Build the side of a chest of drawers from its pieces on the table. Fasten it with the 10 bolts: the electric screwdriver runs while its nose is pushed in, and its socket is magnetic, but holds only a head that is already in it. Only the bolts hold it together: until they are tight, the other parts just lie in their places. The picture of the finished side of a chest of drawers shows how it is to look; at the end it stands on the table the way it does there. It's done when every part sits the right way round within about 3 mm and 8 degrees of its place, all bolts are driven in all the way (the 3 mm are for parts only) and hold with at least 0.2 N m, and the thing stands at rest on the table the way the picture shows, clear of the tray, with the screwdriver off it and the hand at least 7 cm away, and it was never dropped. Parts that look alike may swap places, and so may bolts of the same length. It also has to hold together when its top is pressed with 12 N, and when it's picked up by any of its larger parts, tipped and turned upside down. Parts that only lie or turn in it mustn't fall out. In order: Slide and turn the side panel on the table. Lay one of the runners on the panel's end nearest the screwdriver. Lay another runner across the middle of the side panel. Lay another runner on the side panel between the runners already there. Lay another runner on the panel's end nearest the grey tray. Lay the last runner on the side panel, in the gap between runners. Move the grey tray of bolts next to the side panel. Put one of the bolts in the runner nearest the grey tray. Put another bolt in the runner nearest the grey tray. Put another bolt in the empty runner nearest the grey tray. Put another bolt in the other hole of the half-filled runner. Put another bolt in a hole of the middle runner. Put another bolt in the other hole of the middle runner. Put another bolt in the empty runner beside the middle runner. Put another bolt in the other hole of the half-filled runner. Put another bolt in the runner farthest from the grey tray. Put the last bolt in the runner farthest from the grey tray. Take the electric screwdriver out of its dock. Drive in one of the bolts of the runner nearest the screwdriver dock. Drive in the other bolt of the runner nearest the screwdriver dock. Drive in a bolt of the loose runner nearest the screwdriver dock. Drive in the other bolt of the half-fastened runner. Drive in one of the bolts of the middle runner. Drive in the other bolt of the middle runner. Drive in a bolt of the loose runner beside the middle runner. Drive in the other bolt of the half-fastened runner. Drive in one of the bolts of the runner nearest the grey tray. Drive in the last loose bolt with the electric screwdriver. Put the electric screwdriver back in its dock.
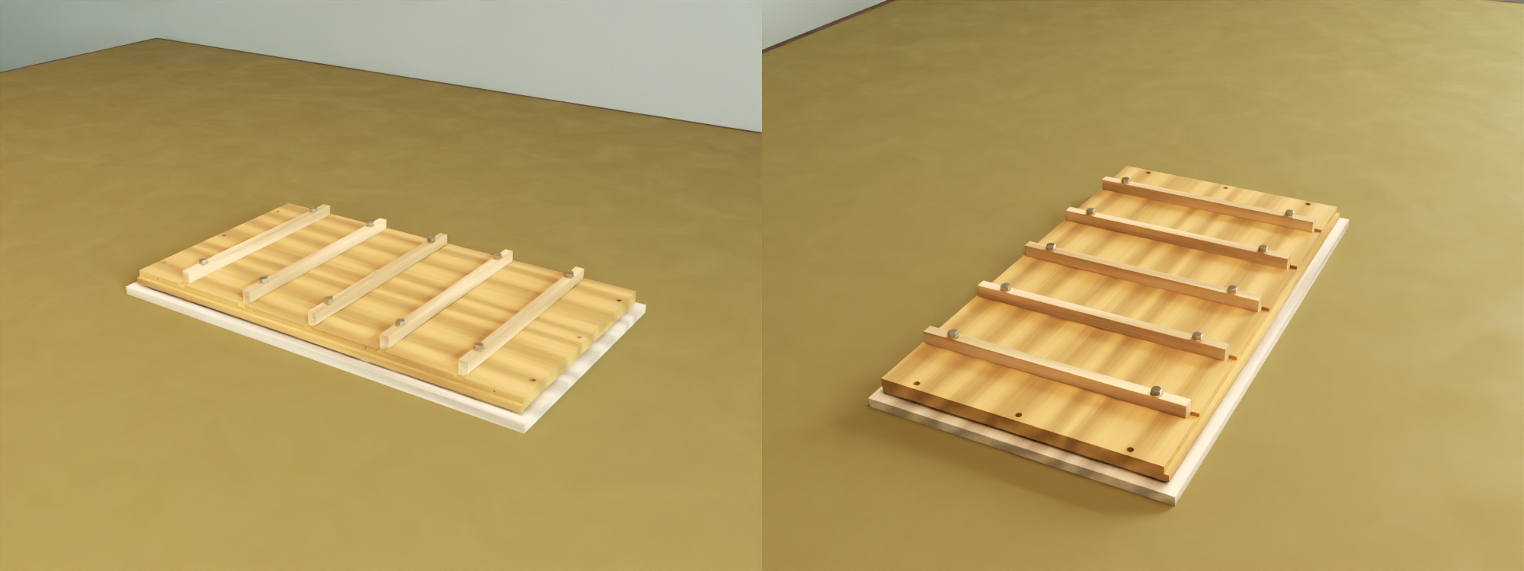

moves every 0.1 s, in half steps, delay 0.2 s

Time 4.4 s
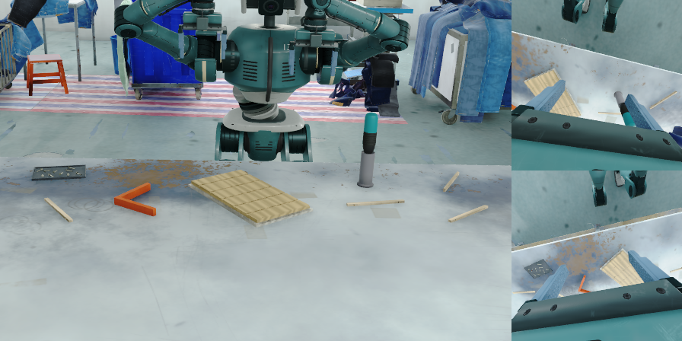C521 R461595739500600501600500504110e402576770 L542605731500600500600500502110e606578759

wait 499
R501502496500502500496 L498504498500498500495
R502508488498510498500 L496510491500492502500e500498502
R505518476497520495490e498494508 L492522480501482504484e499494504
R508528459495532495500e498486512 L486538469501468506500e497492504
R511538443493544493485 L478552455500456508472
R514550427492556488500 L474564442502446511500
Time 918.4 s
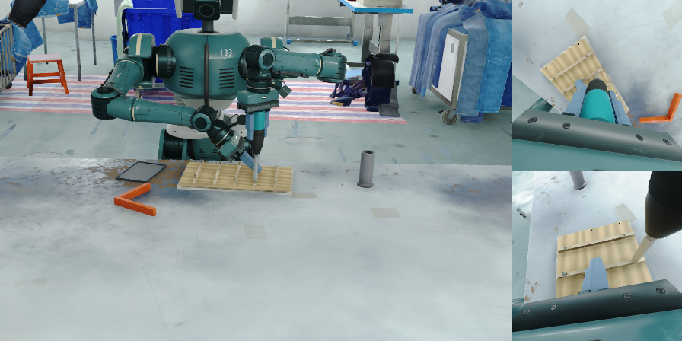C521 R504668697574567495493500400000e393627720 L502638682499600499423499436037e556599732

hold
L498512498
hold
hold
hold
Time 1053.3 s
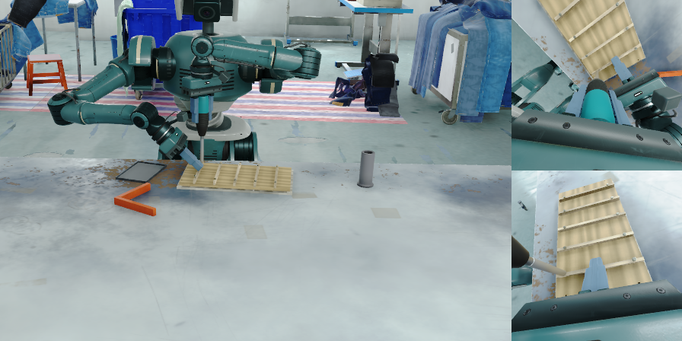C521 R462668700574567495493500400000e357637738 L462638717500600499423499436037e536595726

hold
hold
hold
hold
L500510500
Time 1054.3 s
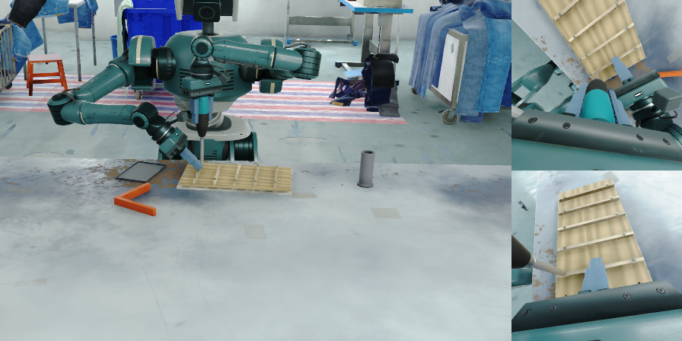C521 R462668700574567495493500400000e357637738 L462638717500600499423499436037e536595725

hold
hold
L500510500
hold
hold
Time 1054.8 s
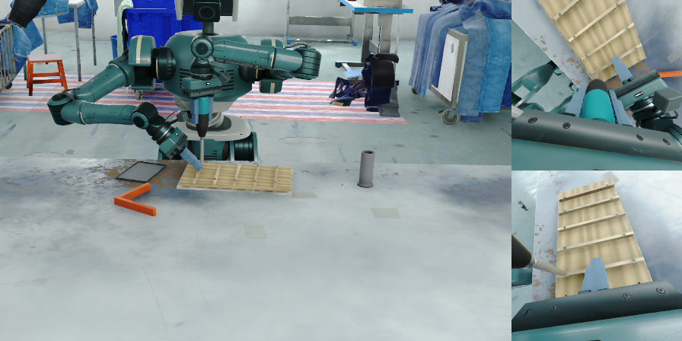C521 R462668700574567495493500400000e357637738 L462639717500600499423499436037e536595725

hold
L500510500
hold
hold
hold
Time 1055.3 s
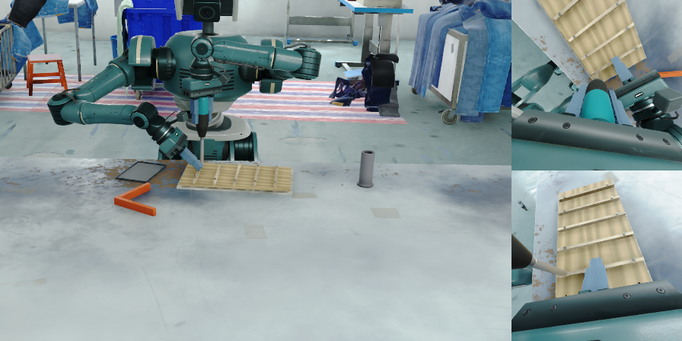C521 R462668700574567495493500400000e357637738 L462639717500600499423499436037e536595725

L500510500
hold
hold
hold
L500510500
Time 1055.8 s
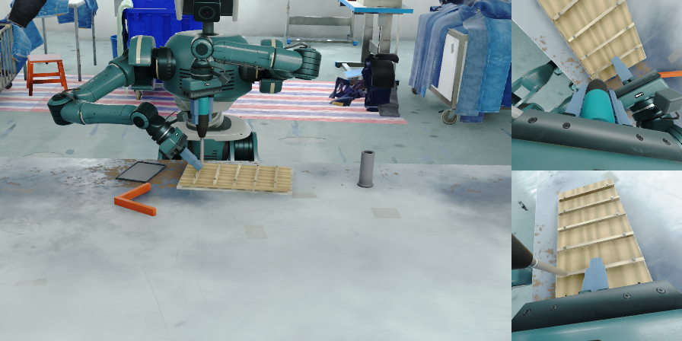C521 R462668700574567495493500400000e357637738 L462639717500600499423499436037e536595725

hold
hold
hold
hold
hold
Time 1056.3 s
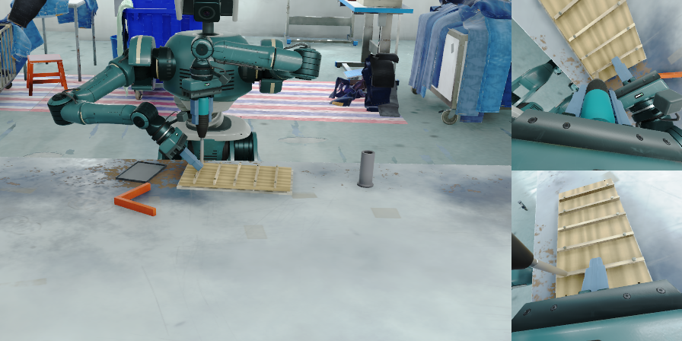C521 R462668700574567495493500400000e357637738 L462639717500600499424499435037e536595725

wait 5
L500508500
L500506500
L500502500
L500496500
L500492500
L500490500
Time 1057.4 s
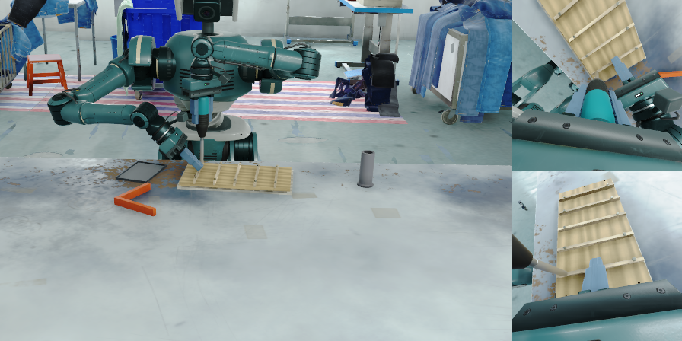C521 R462668700574567495493500400000e357637738 L462638717500600499424499436037e536595725

L500484498
L503476496
L510478488
L521478474
L528482461
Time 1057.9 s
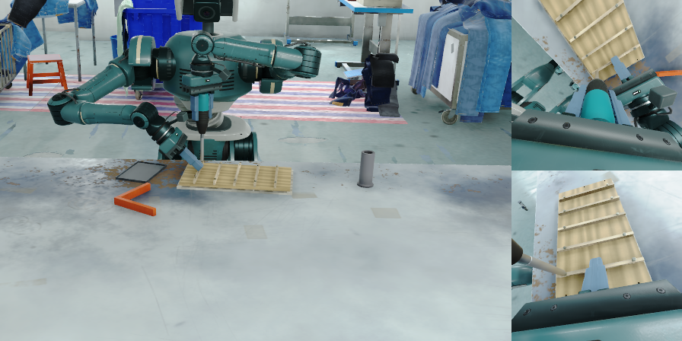C521 R462668700574567495493500400000e357637738 L463634716500600500423500436037e537593726

L526486448e511486506
L518490438e499478506
L505490434
L490494433
L479498437
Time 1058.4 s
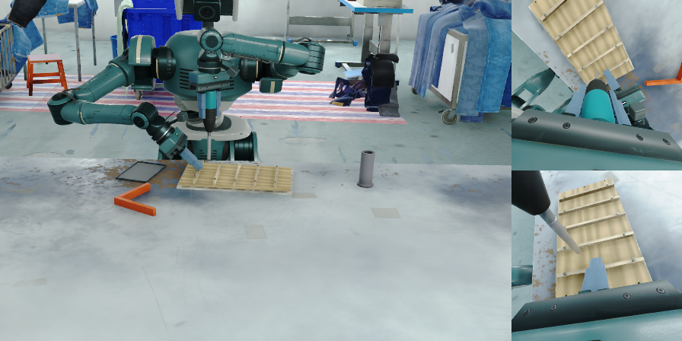C521 R462668700574567495493500400000e357637738 L468631701500600500423500436037e537590727

L471500450
L465500461500502500500
L465502469
L474502479
L486500489
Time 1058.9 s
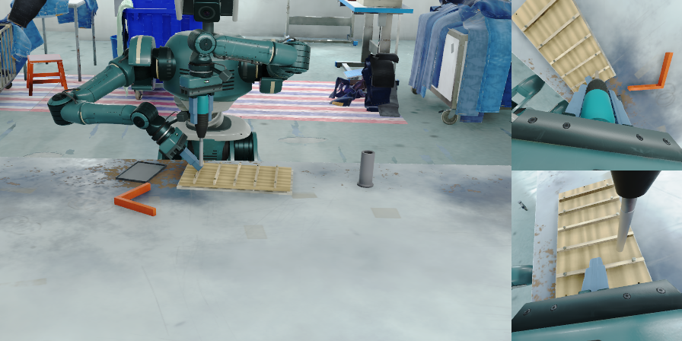C521 R462668700574567495493500400000e357637738 L461631688500600501423500436037e524591725

hold
hold
L500498500
hold
hold
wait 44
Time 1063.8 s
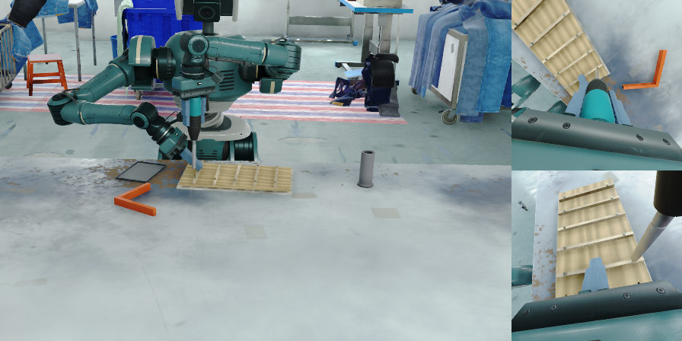C521 R462668700574567495493500400000e357637738 L459631686500600500423500436037e522591724

L501502496
L503508494
L505510495
L505510493
L503510494
L502510498
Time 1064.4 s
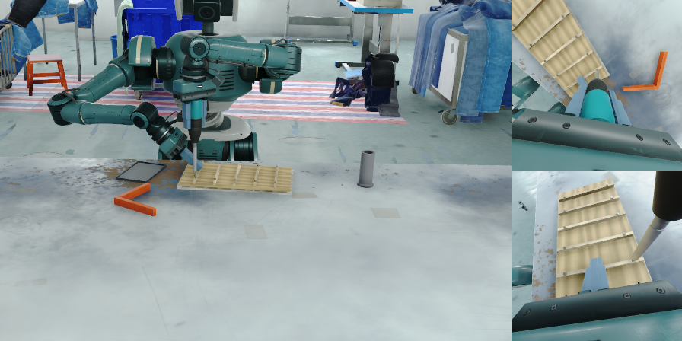C521 R462668700574567495493500400000e357637738 L460634685500600500423500436037e522592724

L500510500
L500510500
L500510500
L500510500
L500512500
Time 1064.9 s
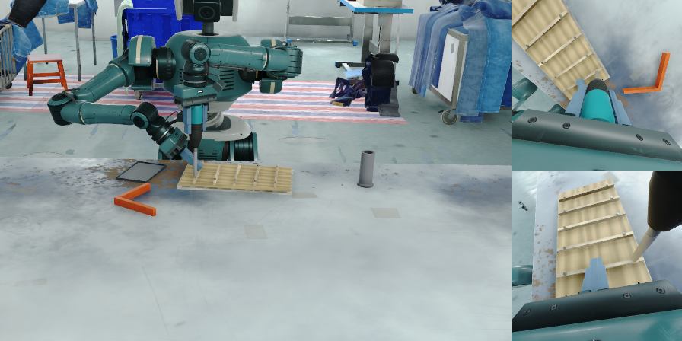C521 R462668700574567495493500400000e357637738 L460637685500600500423500436037e523594724

L500512500
R500508500
hold
hold
L500510500
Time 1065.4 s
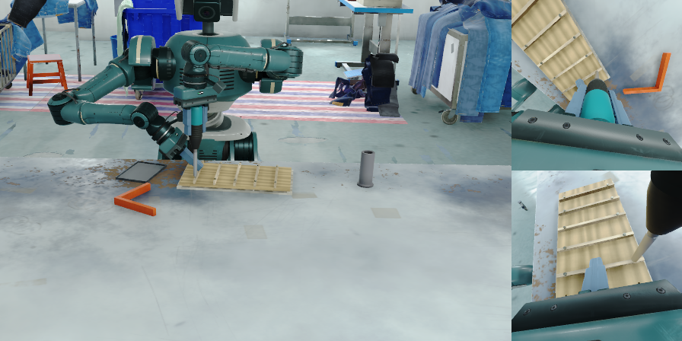C521 R462668700574567495493500400000e357637738 L460637685500600500423499436037e523594724

hold
L500510500
hold
L500510498
L500512498
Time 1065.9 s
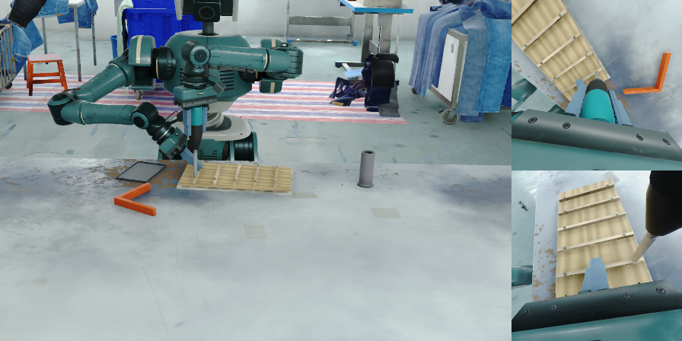C521 R462668700574567495493500400000e357637738 L460638685500600500423499436037e523594724

hold
L500510500
hold
hold
L500510500
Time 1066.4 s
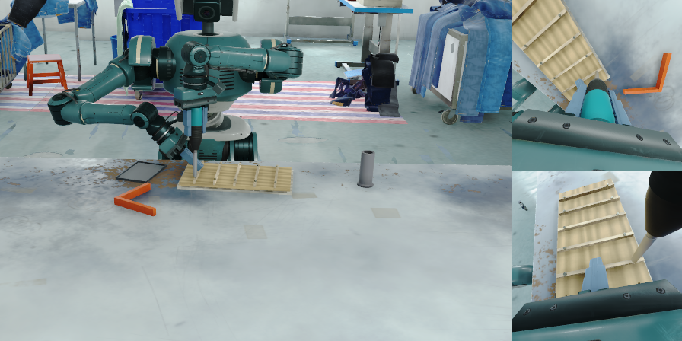C521 R462668700574567495493500400000e357637738 L460638685500600500423499436037e523594724

L500512500
hold
hold
hold
hold
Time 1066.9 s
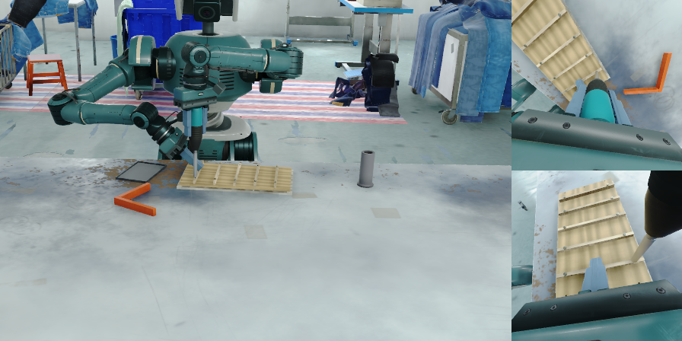C521 R462668700574567495493500400000e357637738 L460638685500600500423499436037e524594724

hold
L500512500
hold
hold
hold
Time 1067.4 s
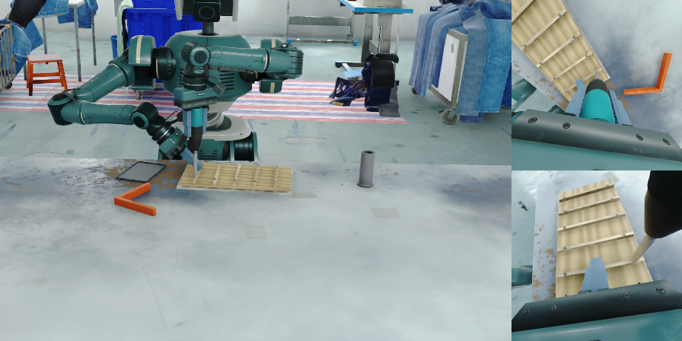C521 R462668700574567495493500400000e357637738 L460638685500600500423499436037e524595724

hold
L500512498
hold
hold
hold
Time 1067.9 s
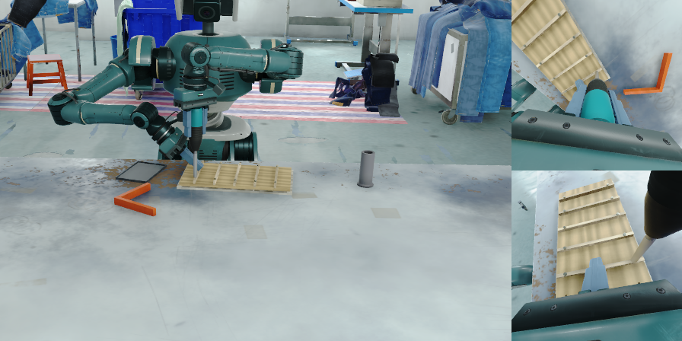C521 R462668700574567495493500400000e357637738 L460639685500600500423500436037e523595723

L500512500
hold
hold
hold
hold
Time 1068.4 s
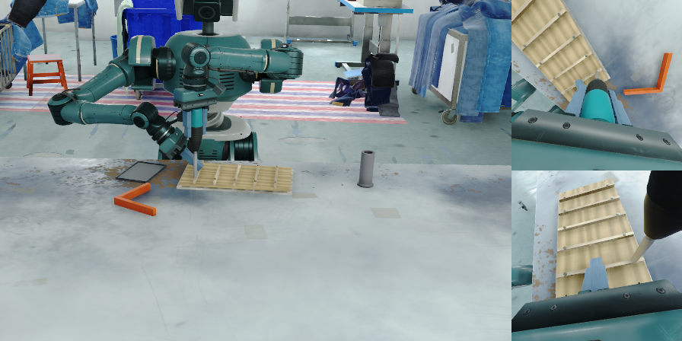C521 R462668700574567495493500400000e357637738 L460639685500600500423500436037e524595723

L500512500
hold
hold
hold
hold
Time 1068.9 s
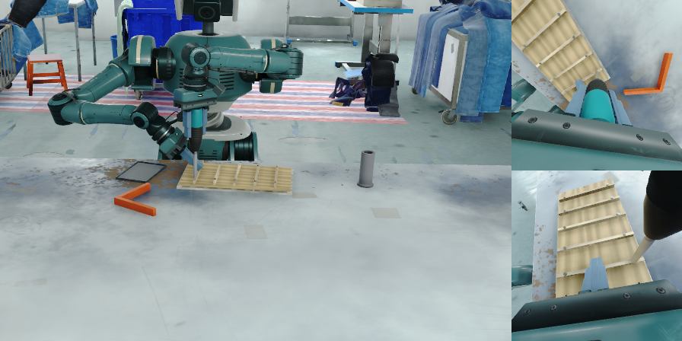C521 R462668700574567495493500400000e357637738 L460639685500600500423499436037e524595723

L500512500
hold
hold
L500512498
hold
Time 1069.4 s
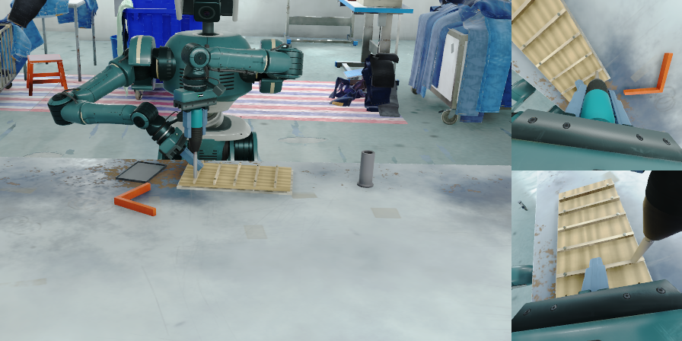C521 R462668700574567495493500400000e357637738 L460639685500600500423499436037e524595723

hold
L500512500
hold
hold
hold
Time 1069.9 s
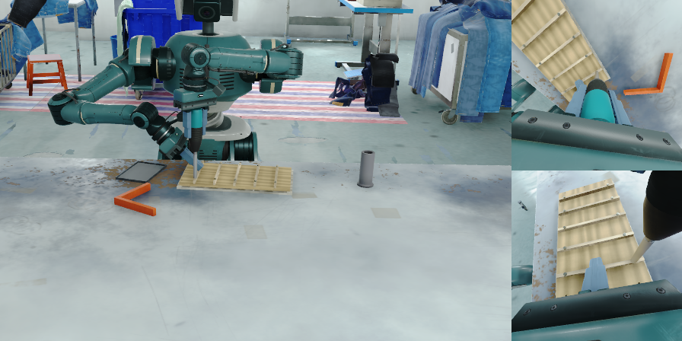C521 R462668700574567495493500400000e357637738 L460639685500600500423500436037e524595723

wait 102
L500510498
L500506498
L500500500
L500496500
L500492500
L500488500
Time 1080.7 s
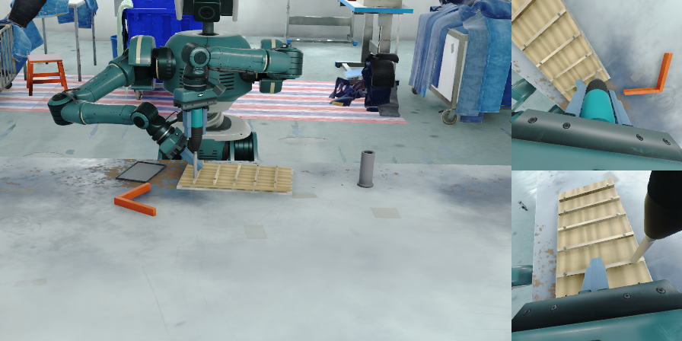C521 R462668700574567495493500400000e357637738 L460638685500600500423500436037e523594724

L500476500
L500464502
L500464500
L500466500
R498502500 L500474500
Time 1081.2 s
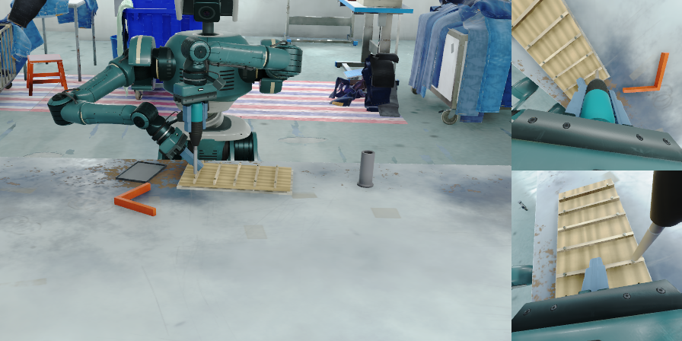C521 R462668700574567495493500400000e357637738 L460633685500600500423500436037e522591724

R498494500 L500482498
R500484500
R500476502 L500496500
R500478502
R500484500
